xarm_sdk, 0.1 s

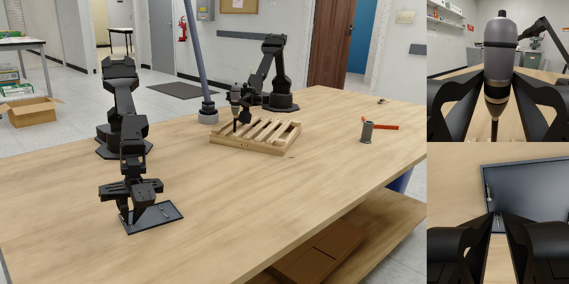R 533 -679 17, -3 -11 -99, 19 98 -12, 13. L 314 -120 189, 40 -91 8, -92 -40 0, 35. Camera 1199 -961 512, -71 59 -37, 64 77 0
right.set_servo_cartesian([532.7, -679.0, 16.8, -173.4, -0.4, 169.1])
right.set_gripper_position(164)
left.set_servo_cartesian([314.0, -119.8, 189.2, 3.0, -85.2, 110.7])
left.set_gripper_position(449)

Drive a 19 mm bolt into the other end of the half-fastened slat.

right.set_servo_cartesian([532.1, -681.4, 17.1, -172.9, -0.4, 169.2])
right.set_gripper_position(59)
left.set_servo_cartesian([314.0, -119.8, 189.3, 3.1, -85.2, 110.7])
left.set_gripper_position(320)
